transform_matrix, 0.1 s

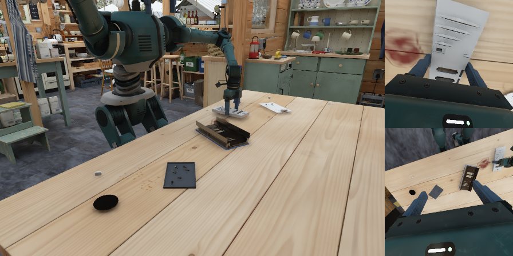R 311 -163 499, -7 8 -99, 6 100 8, 110. L 383 301 28, 0 0 -100, 11 99 0, 81. Base. Camera 933 -906 436, -52 78 -36, 83 55 0
right matrix: -0.995 0.060 -0.075 0.311 0.054 0.995 0.081 -0.163 0.079 0.077 -0.994 0.499; gripper: 0.110
left matrix: -0.993 0.115 -0.004 0.383 0.115 0.993 0.004 0.301 0.005 0.003 -1.000 0.028; gripper: 0.081
base: 0.000 0.000 0.000

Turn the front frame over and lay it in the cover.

right matrix: -0.962 0.181 -0.205 0.318 0.128 0.961 0.246 -0.151 0.242 0.210 -0.947 0.473; gripper: 0.094
left matrix: -0.993 0.115 0.000 0.383 0.115 0.993 -0.010 0.299 -0.001 -0.010 -1.000 0.055; gripper: 0.071
